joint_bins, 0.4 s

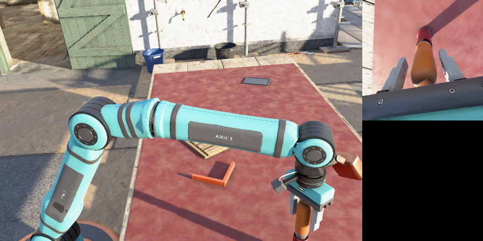R joints 17 25 70 0 85 -49, 869 -252 173, 0 -1 -100, -52 85 -1, 56. Base. Camera 607 -869 832, -4 87 -49, 100 0 -8

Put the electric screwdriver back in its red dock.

128 131 97 128 156 127 130 128 128 128
